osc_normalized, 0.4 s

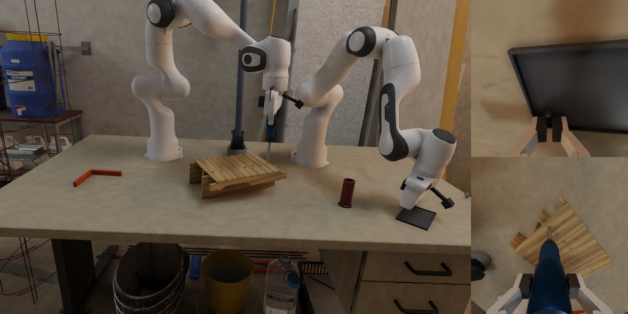R 369 113 275, 0 0 -100, 97 -26 0, 36. L 496 627 18, -21 -1 -98, 66 -74 -14, 6. Camera 1473 -36 515, -94 2 -33, 0 100 5

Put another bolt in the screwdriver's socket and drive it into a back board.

[0.000, -0.001, 0.000, 0.000, 0.000, 0.000, 0.33, -0.013, 0.001, -0.009, 0.003, -0.249, 0.001, 0.80]
